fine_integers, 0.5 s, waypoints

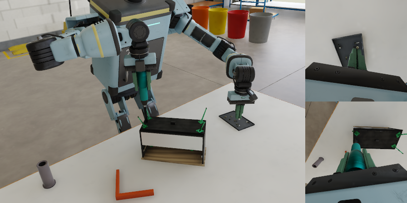R 407 -215 308, 2 -1 -100, 58 81 0, 36. L 534 216 53, 0 -6 -100, -57 -82 5, 2. Base. Camera 1143 -685 716, -72 50 -48, 60 80 -7
40697,-21452,30775,9531,29742,-41,3643,53368,21557,5251,29413,-9243,214,188,0,0,0

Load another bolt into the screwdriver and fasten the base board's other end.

40671,-21510,30343,9552,29781,-98,0,52379,12432,10645,26053,-12767,1209,0,0,0,0
